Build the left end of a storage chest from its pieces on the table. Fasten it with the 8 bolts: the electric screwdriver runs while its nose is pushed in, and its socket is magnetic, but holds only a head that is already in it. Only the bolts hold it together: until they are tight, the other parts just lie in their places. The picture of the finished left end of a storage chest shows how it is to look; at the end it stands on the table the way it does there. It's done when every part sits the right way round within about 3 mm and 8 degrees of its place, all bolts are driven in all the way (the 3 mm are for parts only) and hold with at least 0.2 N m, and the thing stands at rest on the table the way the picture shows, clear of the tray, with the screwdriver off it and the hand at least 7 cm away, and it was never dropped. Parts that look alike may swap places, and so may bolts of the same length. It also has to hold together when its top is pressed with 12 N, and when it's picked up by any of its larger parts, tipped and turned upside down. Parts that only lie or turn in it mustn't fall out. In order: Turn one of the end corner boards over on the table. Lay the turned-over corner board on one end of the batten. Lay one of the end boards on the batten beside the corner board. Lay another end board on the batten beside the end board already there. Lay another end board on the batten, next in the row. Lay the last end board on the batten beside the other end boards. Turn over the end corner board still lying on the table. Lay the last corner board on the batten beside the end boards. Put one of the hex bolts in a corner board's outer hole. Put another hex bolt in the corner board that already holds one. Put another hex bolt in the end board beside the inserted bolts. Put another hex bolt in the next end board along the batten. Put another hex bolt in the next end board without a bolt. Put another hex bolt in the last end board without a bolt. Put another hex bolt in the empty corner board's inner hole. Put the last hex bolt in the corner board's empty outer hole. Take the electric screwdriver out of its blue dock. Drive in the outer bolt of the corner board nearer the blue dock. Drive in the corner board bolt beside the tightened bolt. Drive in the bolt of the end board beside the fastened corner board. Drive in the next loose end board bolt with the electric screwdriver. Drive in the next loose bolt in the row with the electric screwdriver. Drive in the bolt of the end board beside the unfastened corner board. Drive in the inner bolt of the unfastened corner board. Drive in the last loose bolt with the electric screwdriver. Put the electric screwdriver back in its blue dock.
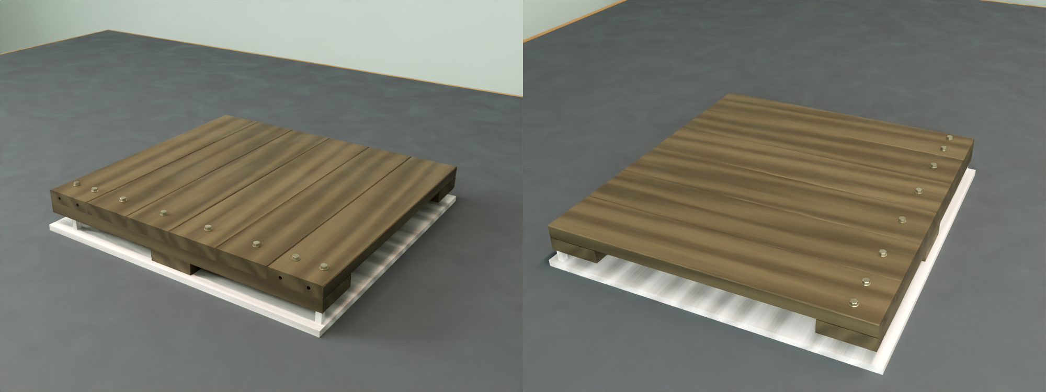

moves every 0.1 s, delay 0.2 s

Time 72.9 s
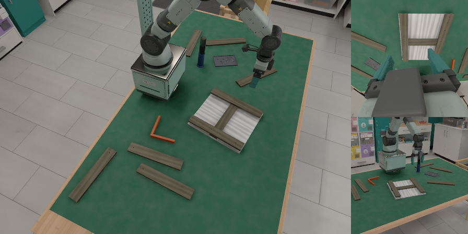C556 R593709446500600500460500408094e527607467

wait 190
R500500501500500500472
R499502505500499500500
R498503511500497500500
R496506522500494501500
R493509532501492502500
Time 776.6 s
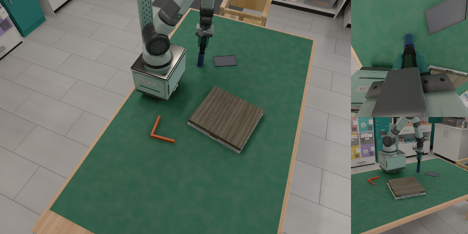C556 R540740540500600498599500485034e529610504

R500501501501500500524
R500501501
hold
hold
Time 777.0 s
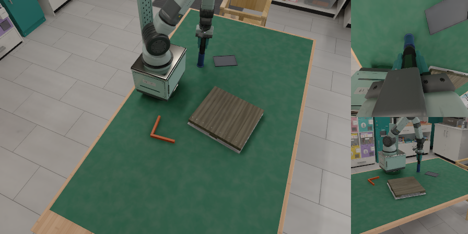C556 R540741540499600498599500485040e530610505

hold
hold
hold
hold
hold
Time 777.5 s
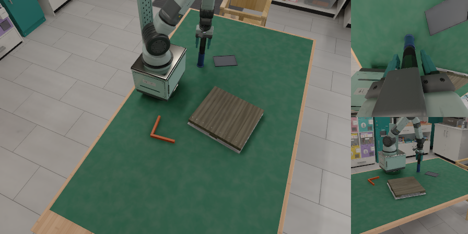C556 R540741541500600499599500485058e530610505

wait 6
R500497500
R500492500
R500484500
R500476499
R500467499
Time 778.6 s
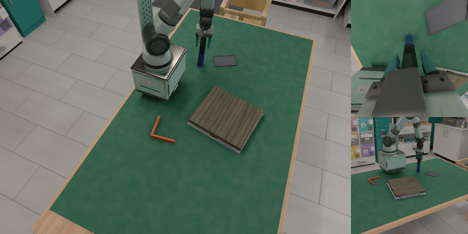C556 R540736541500600499599500485058e528608502

R500461499
R500461500
R500466500
R501476501
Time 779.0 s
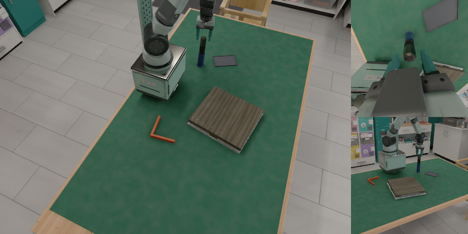C556 R540720540500600499599500485058e518601494

R500485501
R500493500
hold
R500500500
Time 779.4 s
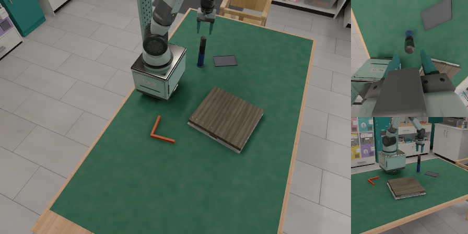C556 R540715540500600499599500486058e512598491

hold
hold
hold
hold
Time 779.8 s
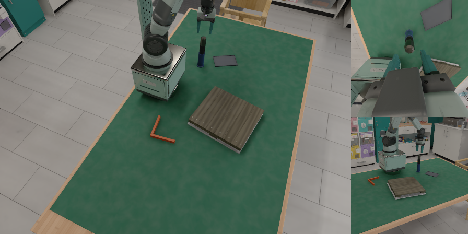C556 R540715540500600499599500486058e513598491

hold
hold
hold
hold
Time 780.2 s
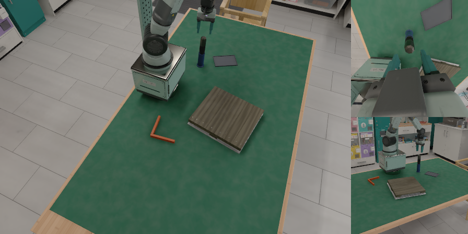C556 R540715540499600499599500486058e513598491

done
